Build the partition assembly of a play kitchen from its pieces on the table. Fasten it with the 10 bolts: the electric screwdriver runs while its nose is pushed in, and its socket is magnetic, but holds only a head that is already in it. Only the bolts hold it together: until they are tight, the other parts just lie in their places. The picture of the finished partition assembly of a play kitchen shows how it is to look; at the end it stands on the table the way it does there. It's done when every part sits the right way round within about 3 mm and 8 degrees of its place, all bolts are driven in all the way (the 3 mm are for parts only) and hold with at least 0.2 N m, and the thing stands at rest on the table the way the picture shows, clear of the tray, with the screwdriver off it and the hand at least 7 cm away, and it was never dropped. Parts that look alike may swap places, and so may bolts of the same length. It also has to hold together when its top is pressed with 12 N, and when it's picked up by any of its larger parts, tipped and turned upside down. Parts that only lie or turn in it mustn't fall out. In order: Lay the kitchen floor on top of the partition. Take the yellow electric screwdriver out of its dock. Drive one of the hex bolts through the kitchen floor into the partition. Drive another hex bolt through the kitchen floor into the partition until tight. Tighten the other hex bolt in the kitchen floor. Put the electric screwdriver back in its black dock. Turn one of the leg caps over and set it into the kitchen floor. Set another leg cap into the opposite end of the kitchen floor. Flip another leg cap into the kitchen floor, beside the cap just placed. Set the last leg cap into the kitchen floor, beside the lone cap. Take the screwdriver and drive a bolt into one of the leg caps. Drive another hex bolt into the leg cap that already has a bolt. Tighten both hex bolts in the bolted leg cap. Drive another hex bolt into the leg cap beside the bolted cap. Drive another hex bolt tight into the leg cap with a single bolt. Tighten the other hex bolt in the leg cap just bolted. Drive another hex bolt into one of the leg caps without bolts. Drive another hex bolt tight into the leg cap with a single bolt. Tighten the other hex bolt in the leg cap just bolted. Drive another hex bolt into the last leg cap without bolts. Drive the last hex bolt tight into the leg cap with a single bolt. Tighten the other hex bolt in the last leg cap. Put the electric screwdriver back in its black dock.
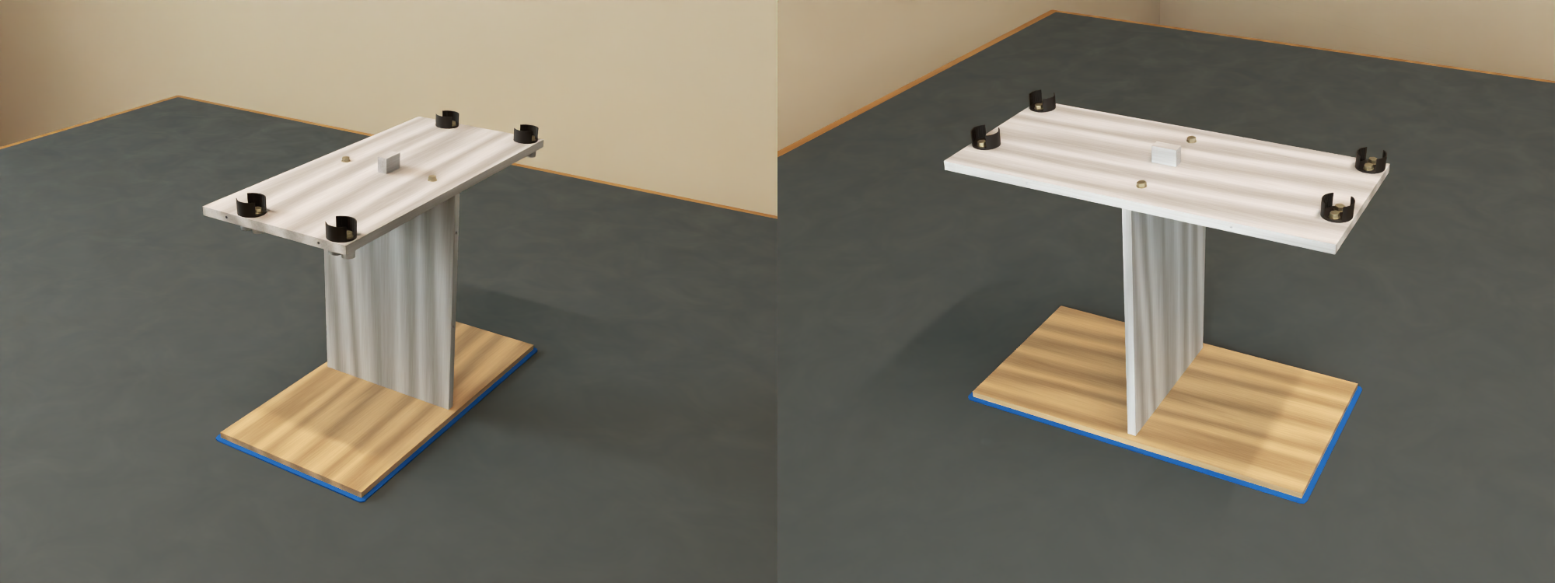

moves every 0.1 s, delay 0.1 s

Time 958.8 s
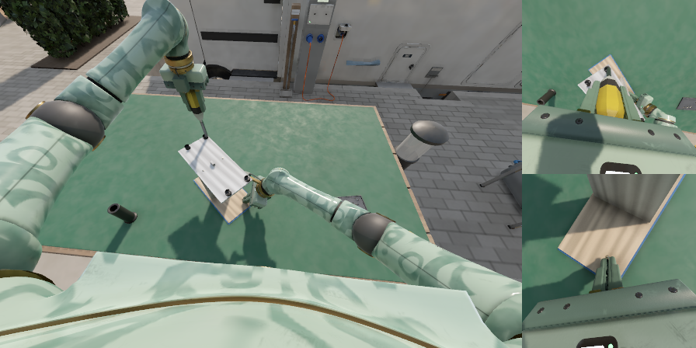C557 R482668328443582506510500599002e562601276 L447593373502600503600499491033e413557312 E505557

hold
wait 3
L500501500
L500499500
L500498500
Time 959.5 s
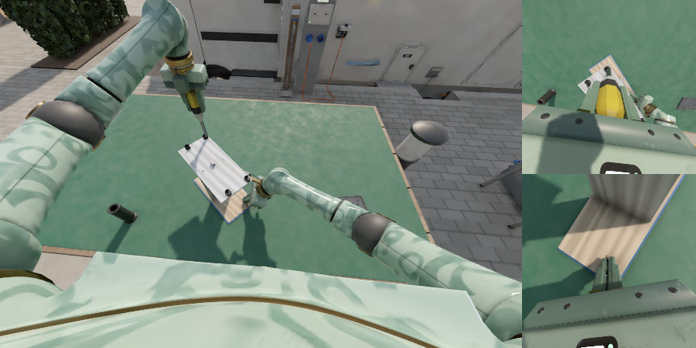C557 R482668328443582506510500599002e562601276 L447593373501600503600499491033e413557312 E505557

hold
hold
hold
hold
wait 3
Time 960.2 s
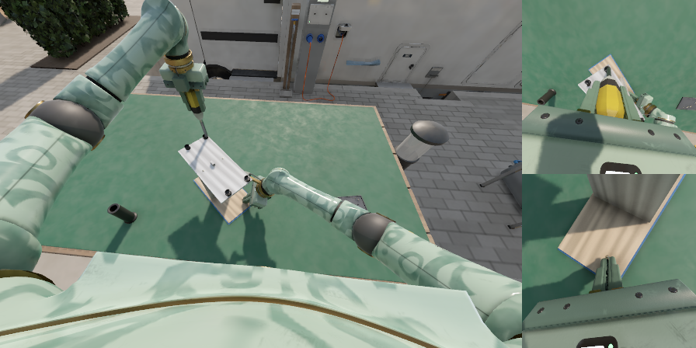C557 R482668328443582506510500599002e563601276 L447592372502600503600499491033e413556312 E505557

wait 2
L500498500
L500496500
L500492499
R501501500 L501487498
L504484494
